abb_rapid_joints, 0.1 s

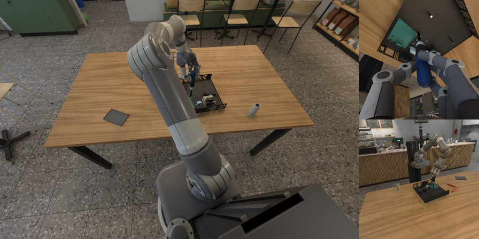R joints -19 48 -52 77 -12 94 6, 614 -194 209, -27 -26 -93, 48 -87 11, 25, tips 0 -16 174, 30 5 173, 0 33 180, -30 8 175. Torso joints 685. Base. Head -22 57. Camera 5 131 781, 51 -20 -84, -37 -93 0
MoveAbsJ [-19.4,47.7,-51.6,77.2,-12.5,93.6,5.8], vmax, fine, tool0;
g_MoveTo 25.2;
Set_thumb [0.0,-16.0,174.2];
Set_index [30.3,5.3,172.9];
Set_middle [0.0,32.5,179.9];
Set_ring [-30.3,8.5,174.8];
Set_torso [685.2];
Set_base [0.0,0.0,0.0];
Set_head [-21.9,56.9];

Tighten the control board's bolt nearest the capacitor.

MoveAbsJ [-19.2,47.9,-51.4,77.3,-12.3,93.5,5.7], vmax, fine, tool0;
g_MoveTo 10.4;
Set_thumb [0.0,2.5,165.9];
Set_index [30.3,5.2,173.0];
Set_middle [0.0,-2.2,167.9];
Set_ring [-30.3,10.6,175.9];
